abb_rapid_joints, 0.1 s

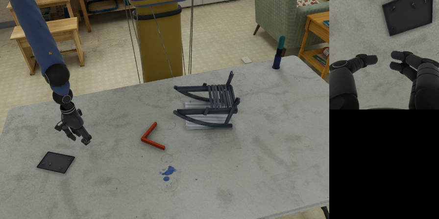R joints 87 51 -124 77 -54 6 -103, 784 -555 93, 0 0 -100, -75 -66 0, 30, tips 0 -27 159, 15 25 160, -15 25 160. Torso joints 896. Base. Camera 1745 -294 1038, -74 11 -66, 21 98 -7
MoveAbsJ [87.0,51.1,-123.8,77.4,-54.5,5.6,-102.5], vmax, fine, tool0;
g_MoveTo 30.0;
Set_thumb [0.0,-27.1,159.0];
Set_index [15.2,25.2,160.3];
Set_middle [-15.2,25.5,160.0];
Set_torso [895.6];
Set_base [0.0,0.0,0.0];

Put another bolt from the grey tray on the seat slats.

MoveAbsJ [85.2,50.9,-124.6,71.2,-52.6,8.3,-108.5], vmax, fine, tool0;
g_MoveTo 30.1;
Set_thumb [0.0,-27.3,159.0];
Set_index [15.2,25.3,160.2];
Set_middle [-15.2,25.6,160.0];
